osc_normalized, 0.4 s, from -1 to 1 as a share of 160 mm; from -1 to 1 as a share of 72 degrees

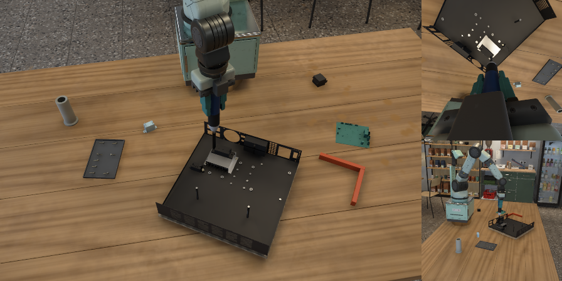R 381 -68 226, -1 0 -100, 35 -94 0, 32. Camera 1050 -164 892, -64 8 -76, 15 99 -2

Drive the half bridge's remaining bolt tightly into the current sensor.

[-0.004, -0.029, 0.005, -0.003, -0.005, 0.368, 0.52]
